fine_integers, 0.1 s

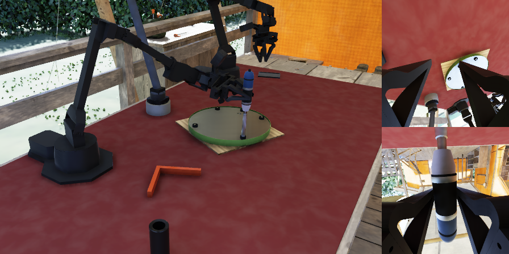R 429 -74 185, 98 13 -15, -13 99 1, 31. L 296 336 190, 12 -33 -94, 76 -58 30, 44. Camera 879 -1085 589, -50 75 -43, 83 55 0
42859,-7418,18471,-1003,17226,1019,3120,29577,33584,19025,25134,11927,-483,4401

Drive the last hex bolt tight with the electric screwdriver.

42854,-7414,18494,-1014,17214,1021,2658,29576,33582,19018,25134,11927,-482,4400
